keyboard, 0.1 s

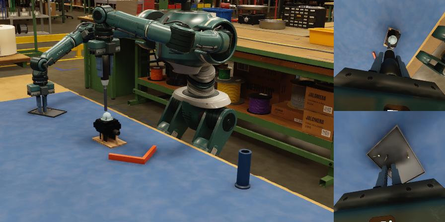R -553 596 1907, 0 100 0, 78 0 63, 12. L -217 345 1564, 0 100 1, 67 -1 75, 34. Base. Camera 1377, 1 30 96, 100 -2 0

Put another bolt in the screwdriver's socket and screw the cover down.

R> a1 f2 L> x34
